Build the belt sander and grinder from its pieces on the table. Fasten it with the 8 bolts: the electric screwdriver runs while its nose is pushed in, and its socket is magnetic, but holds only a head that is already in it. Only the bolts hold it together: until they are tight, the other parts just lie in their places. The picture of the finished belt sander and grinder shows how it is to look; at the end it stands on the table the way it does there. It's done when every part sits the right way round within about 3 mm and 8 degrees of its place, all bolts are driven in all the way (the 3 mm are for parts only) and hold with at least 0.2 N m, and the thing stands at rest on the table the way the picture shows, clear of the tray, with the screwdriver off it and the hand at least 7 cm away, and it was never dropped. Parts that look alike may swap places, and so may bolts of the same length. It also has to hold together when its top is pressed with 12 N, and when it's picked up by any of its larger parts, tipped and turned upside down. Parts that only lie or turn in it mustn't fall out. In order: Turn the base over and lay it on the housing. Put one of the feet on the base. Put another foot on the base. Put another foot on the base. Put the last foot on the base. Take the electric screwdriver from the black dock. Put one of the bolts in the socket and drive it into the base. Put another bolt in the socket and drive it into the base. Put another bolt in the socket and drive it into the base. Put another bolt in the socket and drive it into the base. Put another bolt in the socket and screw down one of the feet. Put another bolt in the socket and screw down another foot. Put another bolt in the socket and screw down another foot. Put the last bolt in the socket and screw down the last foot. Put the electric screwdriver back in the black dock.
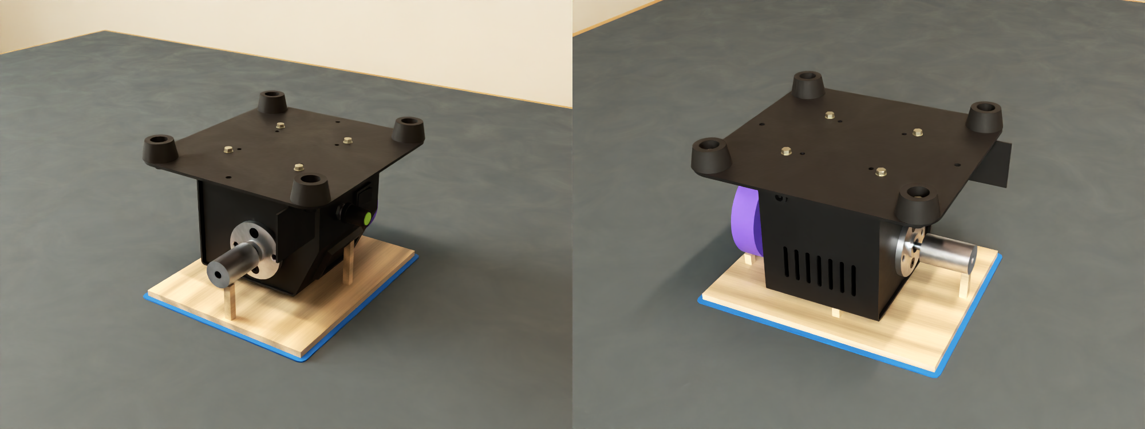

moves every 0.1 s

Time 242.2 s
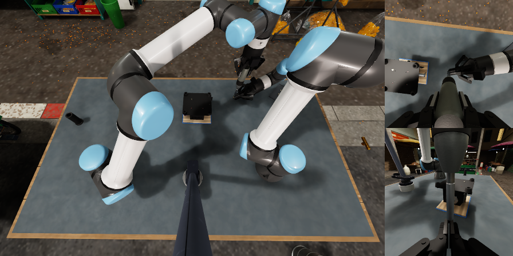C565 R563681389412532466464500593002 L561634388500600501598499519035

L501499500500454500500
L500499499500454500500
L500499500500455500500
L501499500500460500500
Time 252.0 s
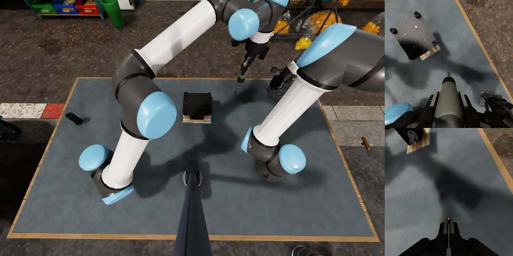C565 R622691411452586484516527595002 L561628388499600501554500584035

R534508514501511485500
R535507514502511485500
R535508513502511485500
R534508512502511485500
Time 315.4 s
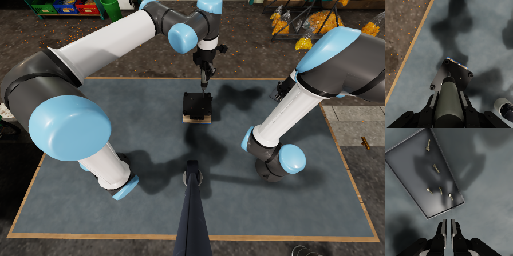C565 R638697401486599492541498409008 L514632385502600501546500411035

R512503502505483494500
R512503502505484494500
R512502501505484494500
R510502501504485495500
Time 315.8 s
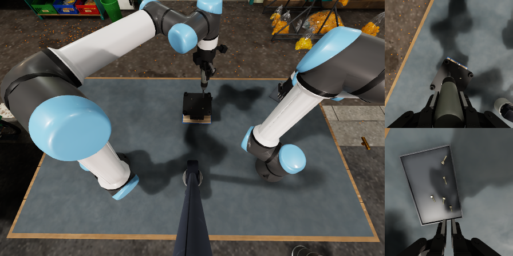C565 R644698402496600496563500422008 L514632385502600501546500411035

R508501501503488496500
R505501500502493498500
hold
hold
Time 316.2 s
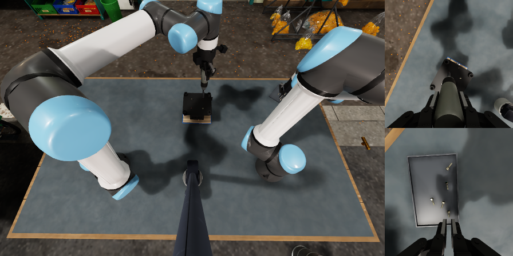C565 R646699402499600499571500430008 L514632385502600501546500411035

hold
hold
hold
hold
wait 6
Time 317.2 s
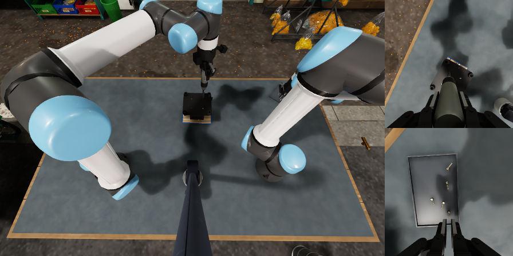C565 R646699402499600499571500430008 L514632385502600501546500411035

hold
hold
hold
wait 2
L500500500
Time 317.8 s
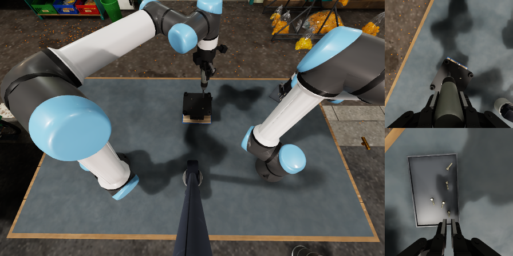C565 R646699402499600499571500430008 L514632385502600501546500411035

L499501500
L499502500
L500501500
L500501500
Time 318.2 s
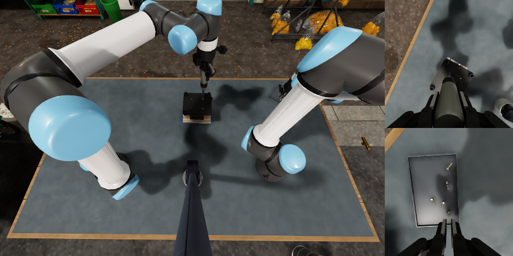C565 R646699402499600499571500430008 L514633385502600501546500411035

L500501500
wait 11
L500499500
L500497499
L500496499
hold
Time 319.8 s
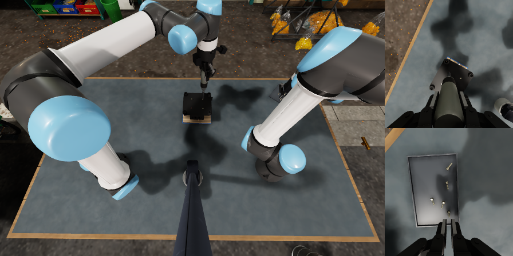C565 R646699402499600499571500430008 L514633384502600501546500411035

L501499500
L501501500
L500501500
L500501500
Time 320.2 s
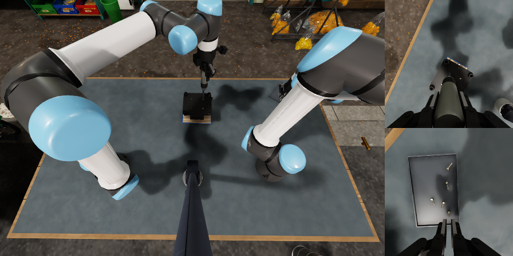C565 R646699402499600499571500430008 L514634384502600501546500411035

hold
L500499500
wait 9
L500500500
L500503500
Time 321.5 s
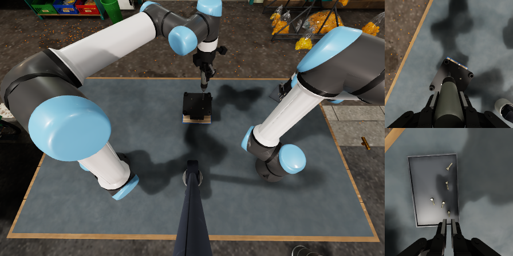C565 R646699402499600499571500430008 L514634384502600501546500411035

L500504500
L500504500
L500503500
L500504500
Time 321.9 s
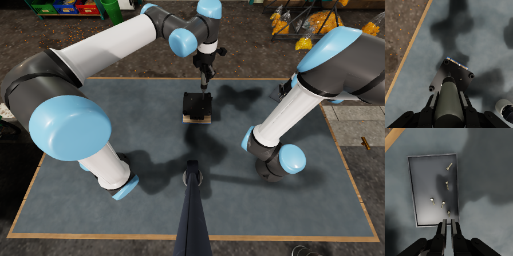C565 R646699402499600499571500430008 L514636384502600501546500411035

hold
hold
L500503500
hold
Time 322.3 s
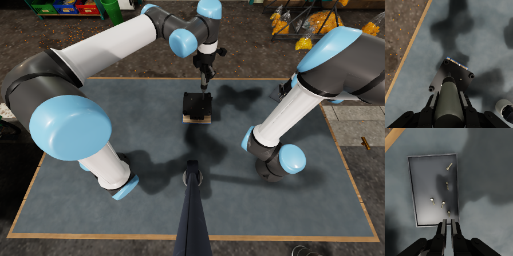C565 R646699402499600499571500430008 L514636384502600501546500411035

hold
L500504500
hold
hold
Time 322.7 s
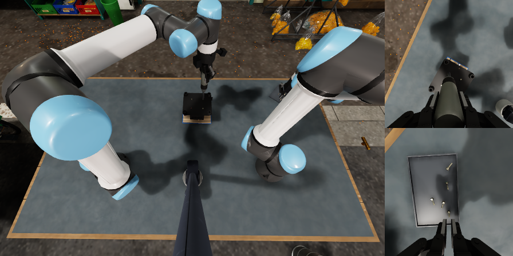C565 R646699402499600499571500430008 L514636384502600501546500411035

hold
hold
hold
hold
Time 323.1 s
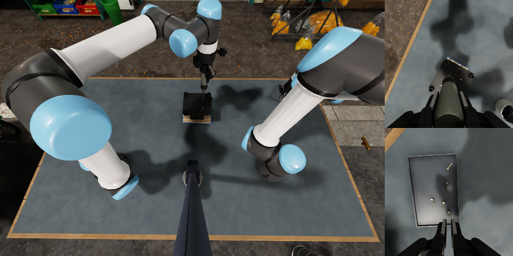C565 R646699402499600499571500430008 L514636385502600501546500411035

hold
hold
L500504500
hold
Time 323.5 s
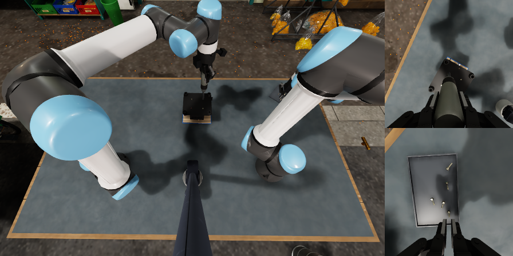C565 R646699402499600499571500430008 L514636385502600501546500411035

hold
hold
hold
hold
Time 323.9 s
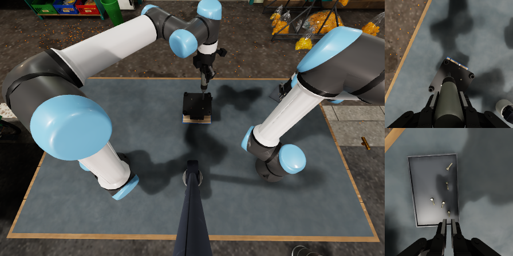C565 R646699402499600499571500430008 L514636385502600501546500411035

hold
hold
hold
hold
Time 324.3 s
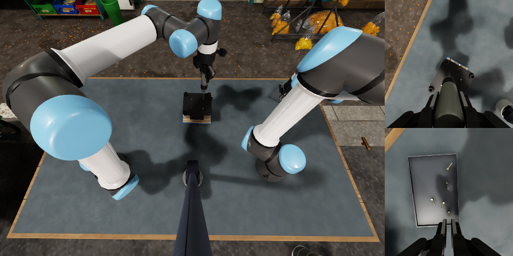C565 R646699402499600499571500430008 L514637385502600501546500411035

L500504499
hold
L500503500
hold
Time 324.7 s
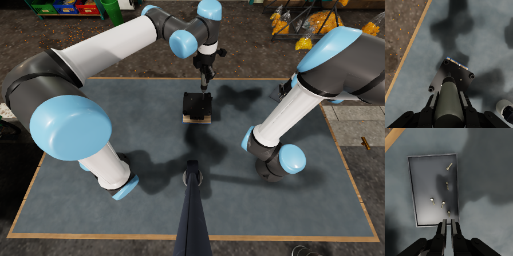C565 R646699402499600499571500430008 L514637384502600501546500411035

hold
L500504500
hold
hold
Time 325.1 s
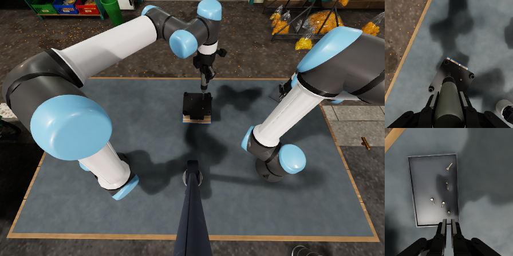C565 R646699402499600499571500430008 L514637385502600501546500411035

hold
hold
hold
hold
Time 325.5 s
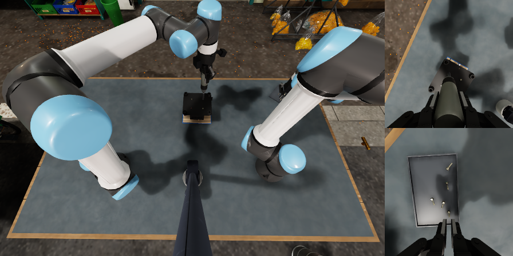C565 R646699402499600499571500430008 L514637385502600501546500411035

L500504500
hold
hold
hold
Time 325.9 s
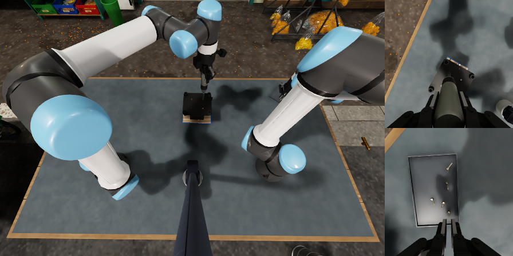C565 R646699402499600499571500430008 L514637385502600501546500411035

hold
hold
hold
L500504500
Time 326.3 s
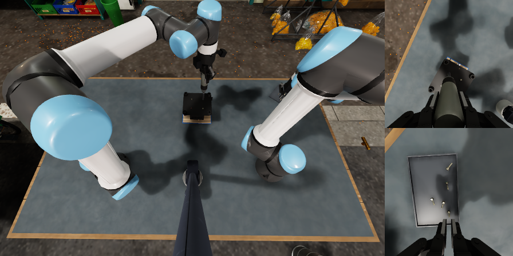C565 R646699402499600499571500430008 L514637385502600501546500411035

hold
hold
hold
hold
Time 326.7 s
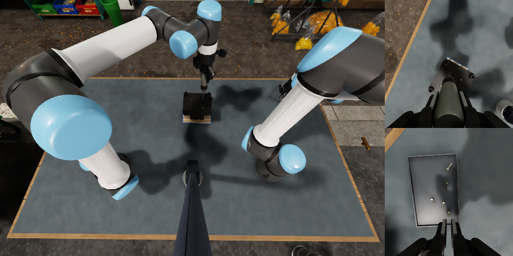C565 R646699402499600499571500430008 L514637385502600501546500411035

hold
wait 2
L500504500
hold
hold
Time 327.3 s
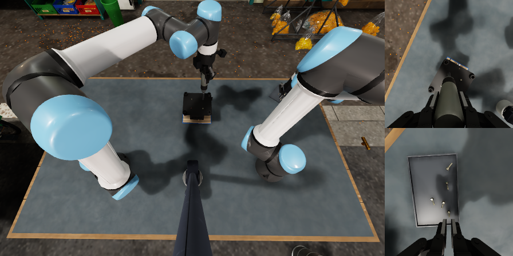C565 R646699402499600499571500430008 L514637385502600501546500411035

hold
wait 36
R500502500
R500504500
R500505500
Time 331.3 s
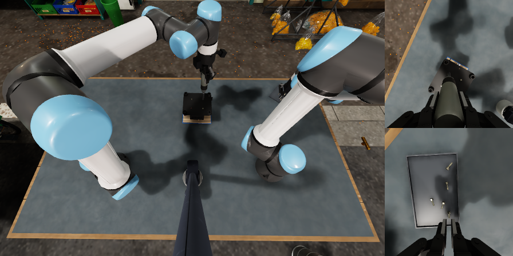C565 R646700402499600499571500430008 L514637385502600501546500411035

R500505500
R500506500
R500506500
R500505500
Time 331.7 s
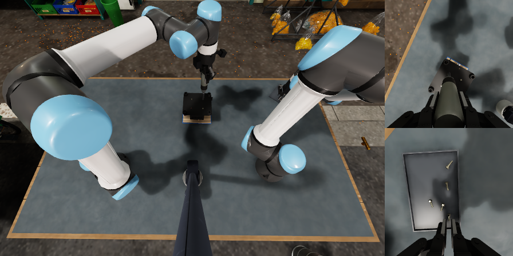C565 R646702402499600499571500430008 L514637385502600501546500411035

R500504500
R501503500
R501502500
hold
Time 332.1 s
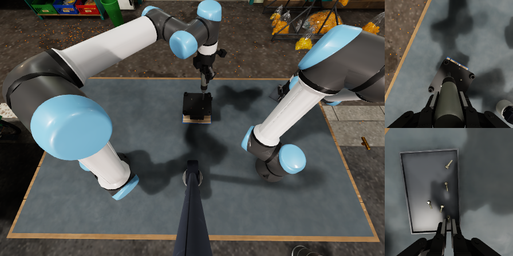C565 R646703402499600499571500430008 L514637385502600501546500411035

R500501500
R500501500
R500502500
hold
R500501500
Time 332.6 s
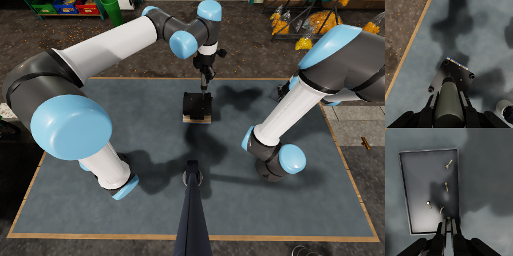C565 R646704402499600499571500430008 L514637385502600501546500411035

R501501500
R501502500
R500500500 L500499500
hold
hold
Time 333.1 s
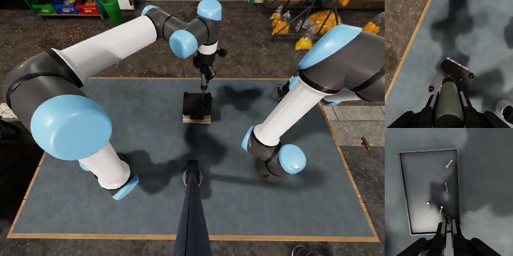C565 R646704402499600499571500430008 L514637385502600501546500411035

hold
hold
hold
hold
R500500500500500500495 L500501500
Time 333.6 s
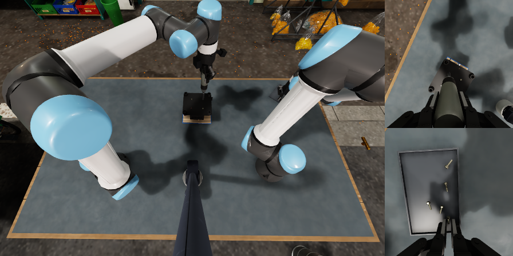C565 R646704402499600499571500430008 L514637385502600501546500411035

L500499500
R500500500500500499494 L501496500
L500493500
L500490500
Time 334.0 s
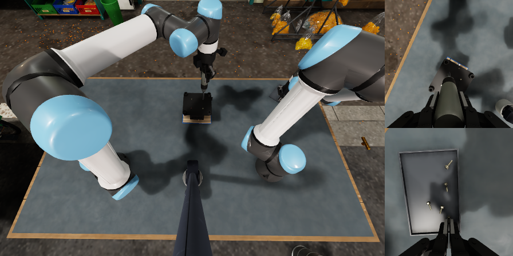C565 R646704402500600500571499430002 L514635384502600501546500411035

L500490500
L500493501
hold
hold
hold
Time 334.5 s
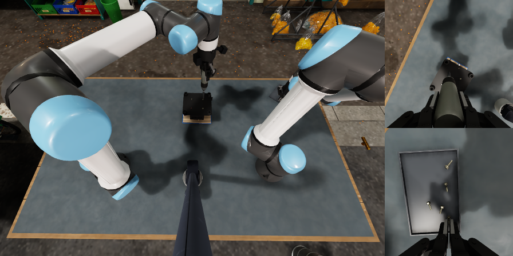C565 R646704402500600499571499430002 L514633385502600501546500411035

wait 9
R500499500 L500498500
R500493500 L500493499
R499485500500501501500 L500489499
R496480499499506502500 L501487500500499500500
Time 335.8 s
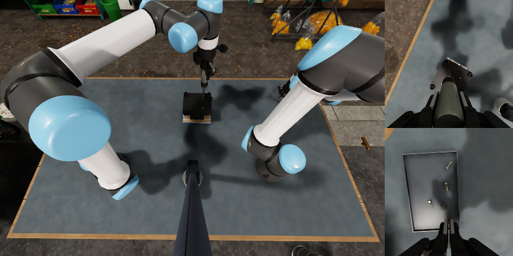C565 R646701402500600500571500429002 L514631384502600501546500411035

R492480498497511504500 L502488501500498500500
R488487497495514505500 L504490500500496500500
R486494497495516506500 L506491500500493500500
R486498498495517506500 L507493501500491500500
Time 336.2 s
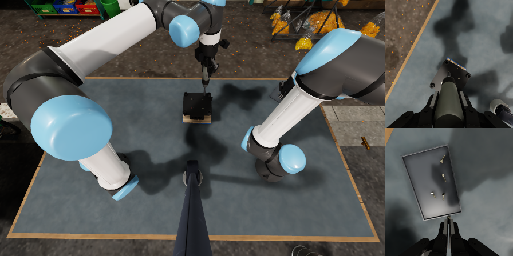C565 R642695401494600495558500419002 L515627385502600501550500414035

R486498498495517506500 L507495502500491500500
R485499498494517505500 L507497502499490500500
R485499499494517505500 L507498501499490500500
R484499498494517505500 L508499501500490500500
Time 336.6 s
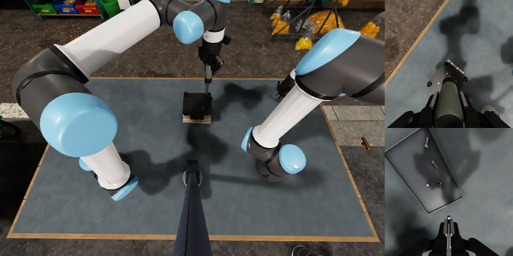C565 R635694400484598490532495405002 L519626385502600500564499423035

R485498497494517506500 L508501500500490500500
R486497498494516505500 L508500500500489500500
R487497499494516505500 L508500500500489500500
R486497499493516505500 L507500500500490500500
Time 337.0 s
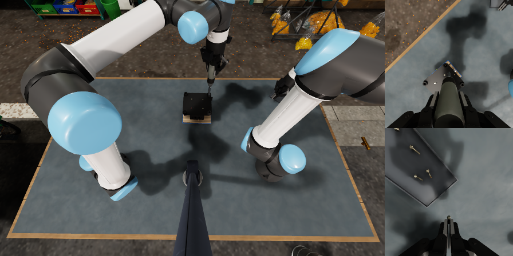C565 R629693399474596486509488401002 L522626385501600500575499434035

R485498498492516505500 L507500500500490499500
R485498497491516504500 L508499501500490499500
R487498497491516504500 L508500501500490500500
R487498498491516504500 L508500501500489500500
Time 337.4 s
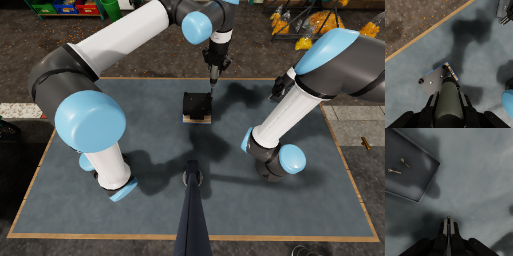C565 R622692398464592482485476404002 L526627385502600500585499447035

R487499498491515504500 L508499500500489500500
R486499497491515504500 L508499500500490500500
R486499497490515504500 L508500500500490500500
R485498497490515504500 L508499500500490500500
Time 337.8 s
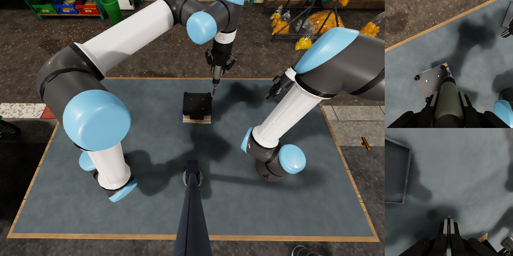C565 R616692397455587479466462414002 L529627386501600500592499461035

R485497497489515503500 L508499501500490500500
R486497498489514503500 L508500501500490500500
R486497498488513503500 L508501501500490500500
R485497498488514503500 L508500500500490500500
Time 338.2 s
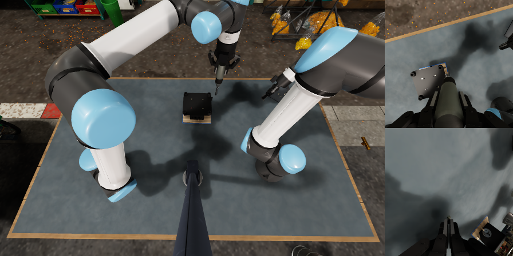C565 R610690396447581475451447431002 L533627386501600501597499475035

R485497498488514503500 L507500500500489500500
R486497498488513503500 L508500501500489499500
R487497498487513503500 L509500501500490499500
R487498498486513502500 L508500500500490500500
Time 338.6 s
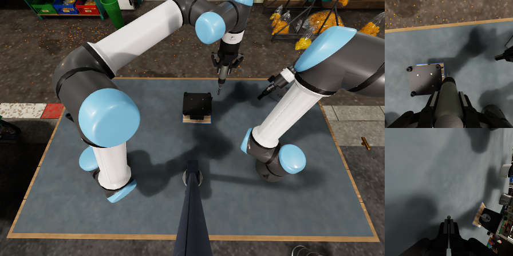C565 R604689395439574473441434454002 L536628386502600500600499491035

R488498498486512502500 L508500499500490500500
R487497498487512502500 L508499499500490500500
R486497498486512502500 L508499500500489500500
R486498498486511502500 L507499501500489500500
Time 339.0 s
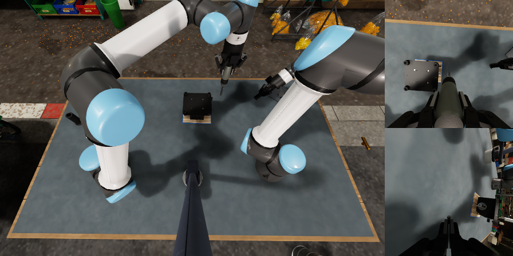C565 R599688394432568470437426477002 L539628386501600500600499505035

R485498498486511502500 L507499501500490500500
R485497497485510502500 L508500501500490500500
R486497498485510502500 L508500501500490500500
R487497498484510502500 L508500501500490500500
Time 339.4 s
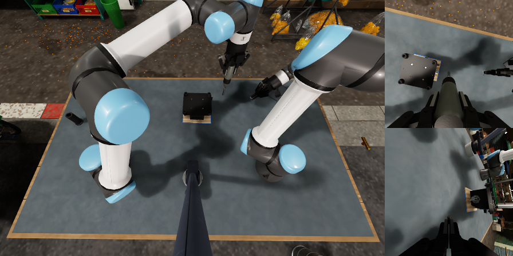C565 R592687393425558467437423507002 L543628386501600500597499523035

R486497498484510501500 L508500501500490500500
R486497498484509501500 L508500501500490500500
R486497498484509501500 L508500501500489500500
R487497498484508501500 L508499501500489500500
